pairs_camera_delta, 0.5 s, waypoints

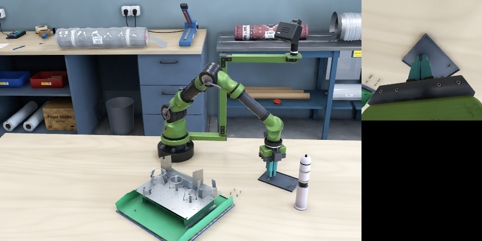R 370 213 1583, 4 90 42, 96 -15 23, 6. Camera 907, -4 -90 -42

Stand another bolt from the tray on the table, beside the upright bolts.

position x=-3 y=+2 z=+1 rotation rx=+1.1 ry=+27.4 rz=+12.9 grip=-6
